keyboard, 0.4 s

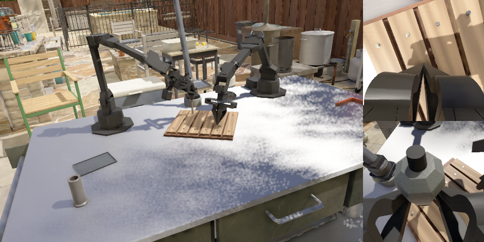R 18 437 1310, 57 71 42, 59 1 -81, 31. L 127 542 1158, -16 97 -20, -79 0 62, 0. Camera 574, -3 41 91, 100 8 0

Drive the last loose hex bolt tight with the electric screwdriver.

R> a3 r15 w2 x5
